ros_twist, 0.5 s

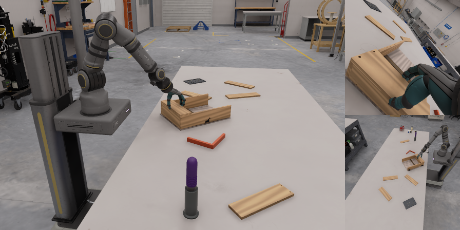R 422 165 87, -1 2 -100, 79 62 1, 51, tips 13 9 104, 18 73 105, 4 73 105. Base. Camera 642 -1135 607, -16 90 -40, 98 17 -1

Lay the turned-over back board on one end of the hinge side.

twist: {linear: {x: -0.005, y: 0.000, z: 0.000}, angular: {x: 0.00, y: 0.00, z: 0.00}}
gripper: {position: 0.037}
thumb: {thumb_x: 0.000, thumb_y: -0.003, thumb_z: 0.000}
index: {index_x: 0.000, index_y: 0.000, index_z: 0.000}
middle: {middle_x: 0.000, middle_y: 0.000, middle_z: 0.000}
cmd_vel: {linear: {x: 0.000, y: 0.000}, angular: {z: 0.000}}
